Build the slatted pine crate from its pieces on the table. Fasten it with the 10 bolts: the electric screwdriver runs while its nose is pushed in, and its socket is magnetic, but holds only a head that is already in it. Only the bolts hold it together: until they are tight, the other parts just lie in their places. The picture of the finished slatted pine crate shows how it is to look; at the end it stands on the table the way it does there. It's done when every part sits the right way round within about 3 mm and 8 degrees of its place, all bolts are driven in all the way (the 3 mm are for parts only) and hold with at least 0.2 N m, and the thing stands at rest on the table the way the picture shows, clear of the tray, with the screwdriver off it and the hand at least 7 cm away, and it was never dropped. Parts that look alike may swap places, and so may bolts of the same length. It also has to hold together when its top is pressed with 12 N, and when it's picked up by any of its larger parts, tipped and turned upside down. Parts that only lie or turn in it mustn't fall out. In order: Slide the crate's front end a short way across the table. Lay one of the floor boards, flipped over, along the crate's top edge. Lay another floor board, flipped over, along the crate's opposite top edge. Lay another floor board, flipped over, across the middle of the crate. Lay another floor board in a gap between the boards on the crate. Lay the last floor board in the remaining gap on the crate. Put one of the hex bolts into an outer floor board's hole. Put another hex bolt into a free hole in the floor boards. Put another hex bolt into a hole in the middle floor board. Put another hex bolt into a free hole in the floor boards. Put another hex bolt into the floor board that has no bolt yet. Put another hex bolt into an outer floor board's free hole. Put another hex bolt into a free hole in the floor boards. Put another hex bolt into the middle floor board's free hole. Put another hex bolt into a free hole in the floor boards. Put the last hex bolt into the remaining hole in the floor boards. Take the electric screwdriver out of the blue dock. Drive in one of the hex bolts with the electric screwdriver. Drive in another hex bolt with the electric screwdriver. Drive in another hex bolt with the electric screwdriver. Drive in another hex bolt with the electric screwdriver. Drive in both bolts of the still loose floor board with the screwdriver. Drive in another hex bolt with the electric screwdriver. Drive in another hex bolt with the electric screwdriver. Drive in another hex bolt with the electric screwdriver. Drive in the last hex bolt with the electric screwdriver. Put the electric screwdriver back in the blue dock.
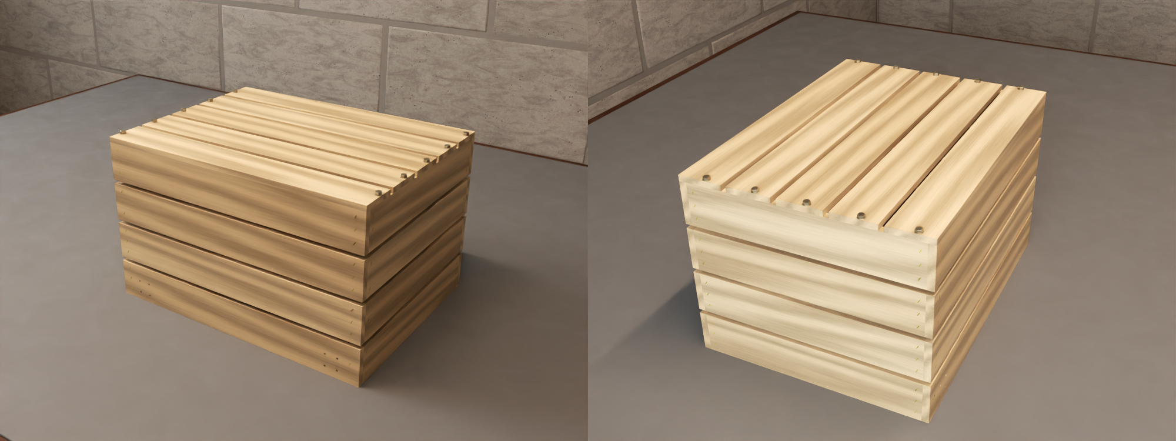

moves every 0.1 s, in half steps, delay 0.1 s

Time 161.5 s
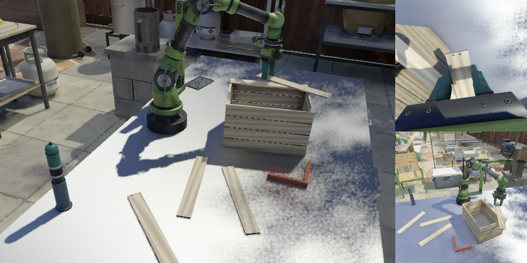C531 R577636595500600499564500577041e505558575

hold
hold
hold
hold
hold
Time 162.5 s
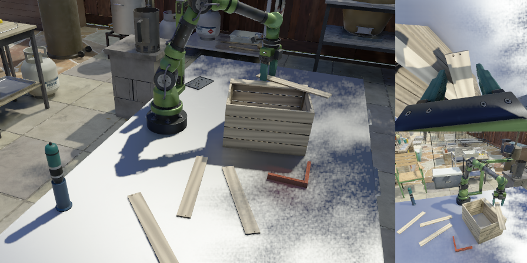C531 R577636596508599493564500577062e502557576

R498498502472500465500
R498498502466500460500
R498500500462500456500
R498500500459500454500
R498500502461500454500
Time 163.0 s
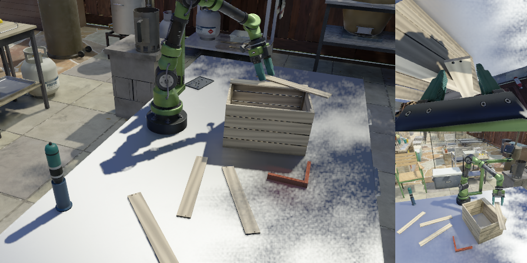C531 R577636596545581462563501577062e491554581

R500500504461500454500
R498500504461502454500
R498498504461500454500
R498496502461500454500
R500496502461500454500e559530549
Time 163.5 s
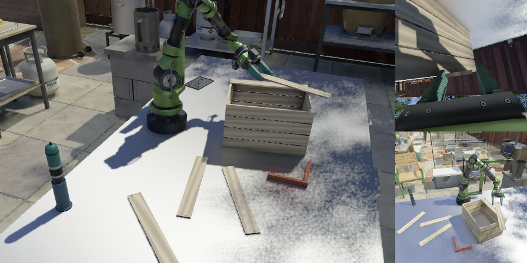C531 R576636596570542442564500577062e497557590

R500498504464500456500
R498498506468498462500
R496498504474498469500e541536546
R498498500481500479500
R498500498489502489500
